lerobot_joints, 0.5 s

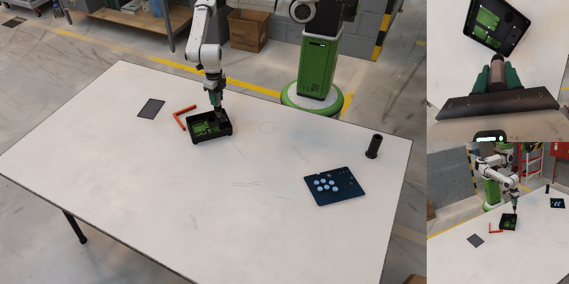R joints 79 99 -106 101 -84 73 115, 721 -225 983, 0 1 -100, -99 11 0, 33. Torso joints 455. Base. Camera 1657 374 1897, -57 -39 -73, -48 87 -9
{"j1.pos": 79.4, "j2.pos": 98.6, "j3.pos": -106.2, "j4.pos": 100.8, "j5.pos": -84.0, "j6.pos": 72.6, "j7.pos": 115.4, "grip.pos": 35, "t1.pos": 455.3, "forward.pos": 0.0, "left.pos": 0.0, "turn_left.pos": 0.0}

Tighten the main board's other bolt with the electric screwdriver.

{"j1.pos": 79.3, "j2.pos": 97.6, "j3.pos": -107.2, "j4.pos": 100.6, "j5.pos": -85.1, "j6.pos": 71.6, "j7.pos": 115.5, "grip.pos": 0, "t1.pos": 454.0, "forward.pos": 0.0, "left.pos": 0.1, "turn_left.pos": 0.0}
